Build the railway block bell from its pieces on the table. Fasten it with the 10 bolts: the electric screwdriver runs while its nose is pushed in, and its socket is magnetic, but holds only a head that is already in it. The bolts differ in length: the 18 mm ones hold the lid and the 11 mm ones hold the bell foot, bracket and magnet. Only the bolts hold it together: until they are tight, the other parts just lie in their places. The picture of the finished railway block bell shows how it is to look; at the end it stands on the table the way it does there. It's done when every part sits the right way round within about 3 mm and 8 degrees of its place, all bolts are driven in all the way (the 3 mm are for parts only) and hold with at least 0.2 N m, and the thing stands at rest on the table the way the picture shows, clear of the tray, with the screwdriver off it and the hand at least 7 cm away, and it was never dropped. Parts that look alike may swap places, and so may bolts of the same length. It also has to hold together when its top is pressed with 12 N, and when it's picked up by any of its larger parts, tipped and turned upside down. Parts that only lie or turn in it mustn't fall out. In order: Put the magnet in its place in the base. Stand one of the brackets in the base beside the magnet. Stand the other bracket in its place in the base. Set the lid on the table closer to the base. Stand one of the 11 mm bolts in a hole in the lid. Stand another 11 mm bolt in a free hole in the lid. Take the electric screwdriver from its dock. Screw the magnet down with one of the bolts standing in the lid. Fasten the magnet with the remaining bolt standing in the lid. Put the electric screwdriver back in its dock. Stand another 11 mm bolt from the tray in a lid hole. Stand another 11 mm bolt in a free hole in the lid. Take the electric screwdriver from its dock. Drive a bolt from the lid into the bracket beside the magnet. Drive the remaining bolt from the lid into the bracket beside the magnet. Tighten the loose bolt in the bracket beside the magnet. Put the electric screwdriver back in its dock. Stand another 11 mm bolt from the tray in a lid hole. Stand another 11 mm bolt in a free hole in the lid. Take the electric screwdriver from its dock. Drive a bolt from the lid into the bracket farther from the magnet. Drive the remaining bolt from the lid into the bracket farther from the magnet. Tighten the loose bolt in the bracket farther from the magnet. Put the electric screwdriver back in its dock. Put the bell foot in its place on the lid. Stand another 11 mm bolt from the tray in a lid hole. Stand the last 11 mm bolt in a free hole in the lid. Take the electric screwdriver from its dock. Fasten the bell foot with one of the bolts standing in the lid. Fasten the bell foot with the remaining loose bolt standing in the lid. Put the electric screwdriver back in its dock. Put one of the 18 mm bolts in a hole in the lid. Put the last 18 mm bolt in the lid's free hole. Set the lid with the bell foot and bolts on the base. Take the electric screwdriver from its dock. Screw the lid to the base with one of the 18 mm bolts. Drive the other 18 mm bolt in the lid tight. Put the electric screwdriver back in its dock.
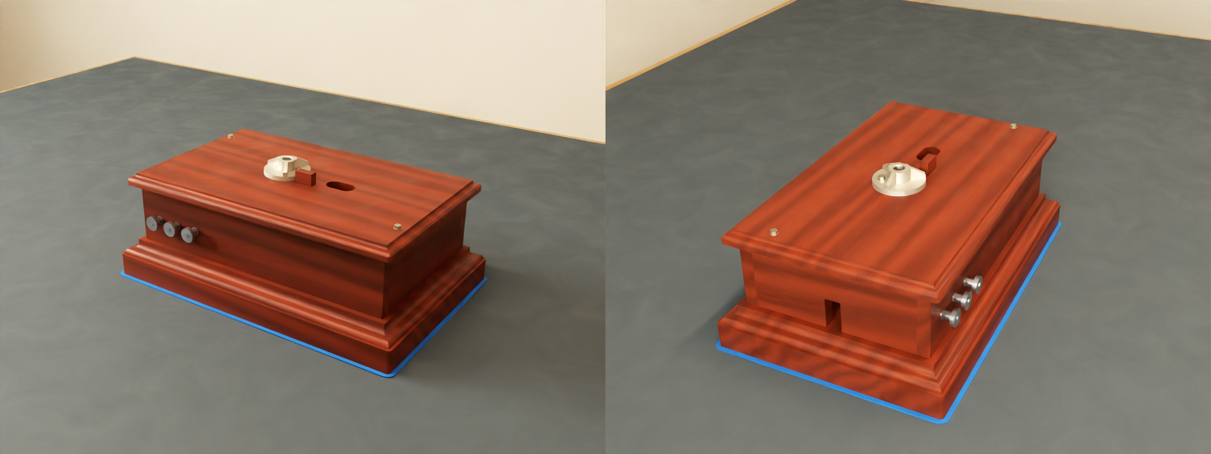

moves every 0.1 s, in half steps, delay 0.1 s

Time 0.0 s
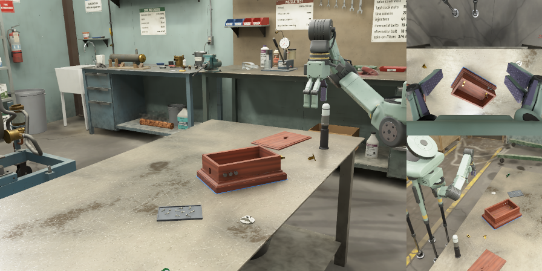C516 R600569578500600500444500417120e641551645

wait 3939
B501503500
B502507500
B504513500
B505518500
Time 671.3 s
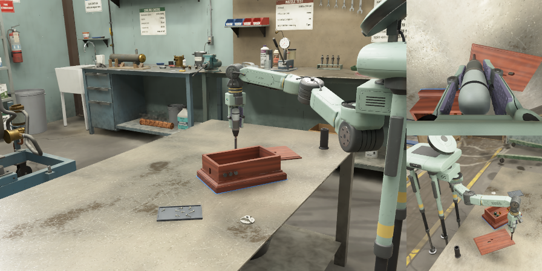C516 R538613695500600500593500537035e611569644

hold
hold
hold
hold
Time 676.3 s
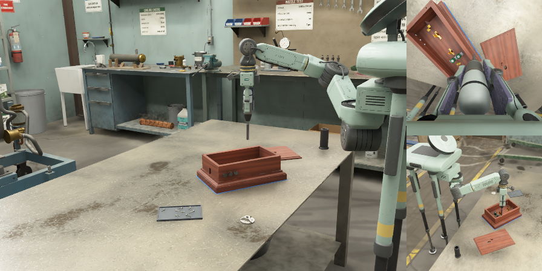C516 R548584647500600500519500598035e634553641

R521502397498472499500
R519516407498470499500
R517534423498474499500
R512548440498478499500
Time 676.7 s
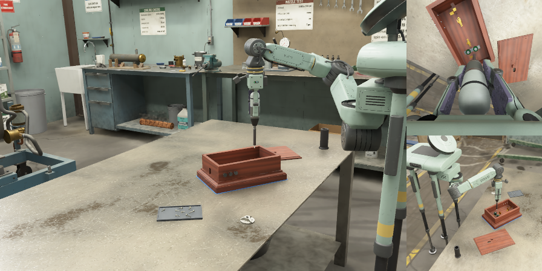C516 R553585626500600501498499600035e637553641

R507554466498486499500
R501554485
R501546496
R501536498
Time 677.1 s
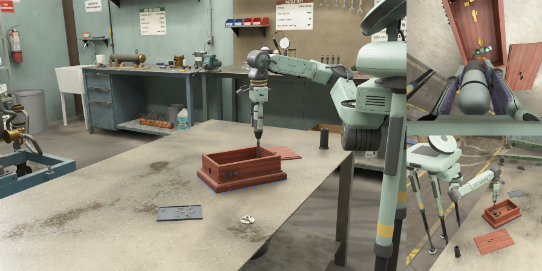C516 R555596618500600501487499599035e638558643

R500522500
R500508500
R502502501
hold
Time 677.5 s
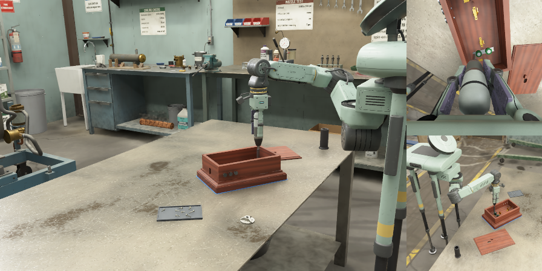C516 R555602617500600500487500599035e639561644

R500498500
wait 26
R500498500
hold
hold
R500498500
hold
R500500500
R500504500
R500506500
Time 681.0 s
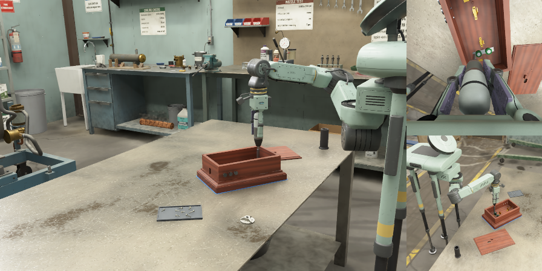C516 R555602618500600500487500599035e639561644

hold
hold
hold
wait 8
R501500498
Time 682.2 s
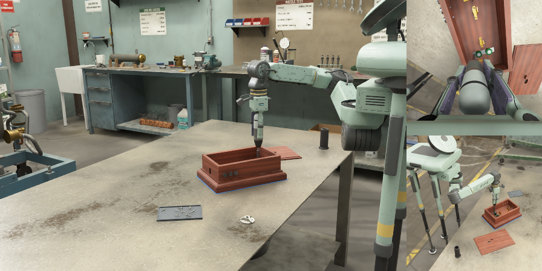C516 R555603618500600500487500599035e639561644

R501504498
R500506500
R500506500
R500506500
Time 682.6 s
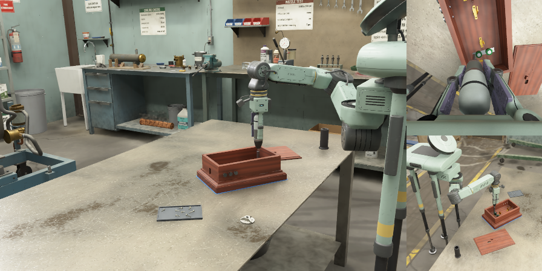C516 R555604617500600500487500599035e639562644

R500508500
hold
R500506500
hold
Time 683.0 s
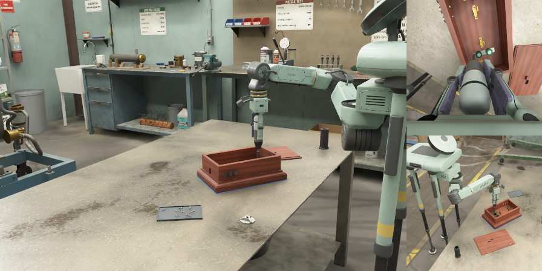C516 R555605617500600501487499599035e639562644

R500506500
hold
R500506500
hold
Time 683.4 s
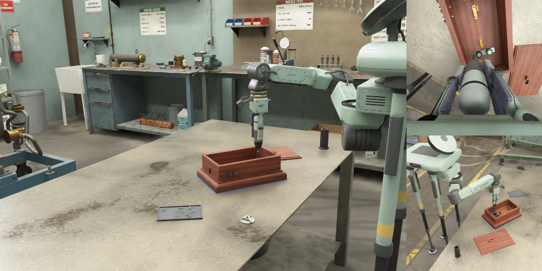C516 R555605617500600500487500599035e639562644

R500506500
hold
R500506500
hold
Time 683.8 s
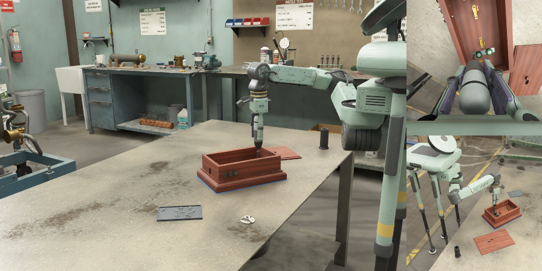C516 R555605618500600500487500599035e639562644

R500506500
hold
R500506500
hold
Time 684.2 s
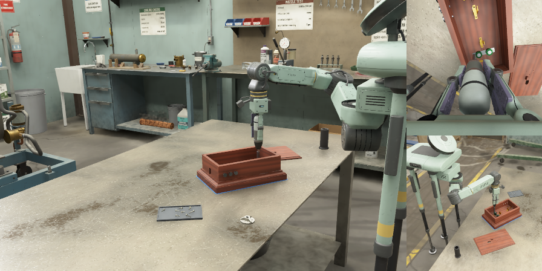C516 R555605618500600500487500599035e639562644

hold
R500506500
hold
R500506500
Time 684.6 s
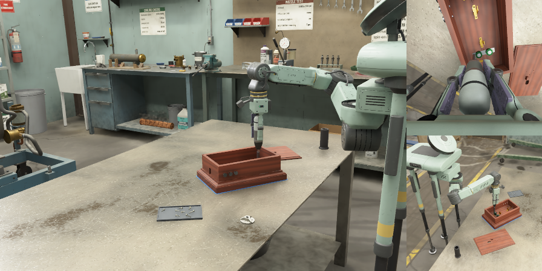C516 R555605618500600500487500599035e639562644

hold
R500506500
hold
R500506500
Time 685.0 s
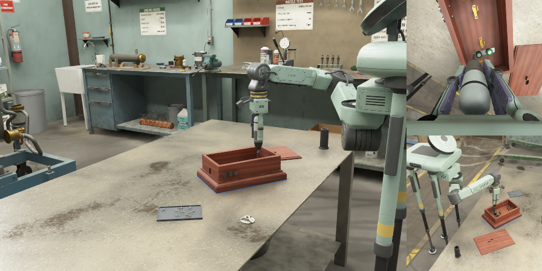C516 R555605618500600500487500599035e639562644

hold
R500506500
hold
R500506500
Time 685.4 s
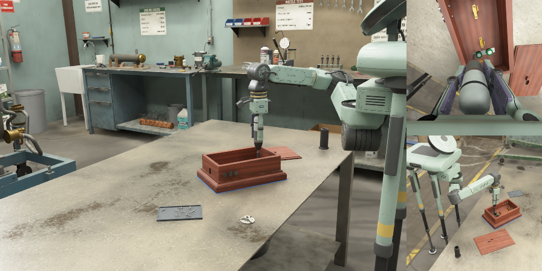C516 R555606618500600500487500599035e639562644

hold
R500506500
hold
R500506500
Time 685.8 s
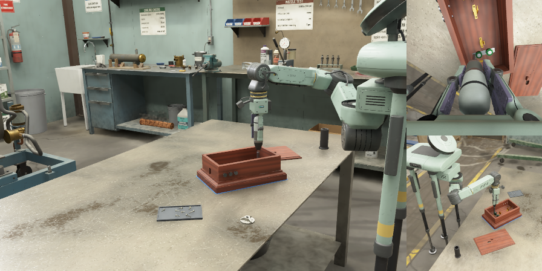C516 R555606618500600500487500599035e639563644

hold
R500506500
hold
R500506500
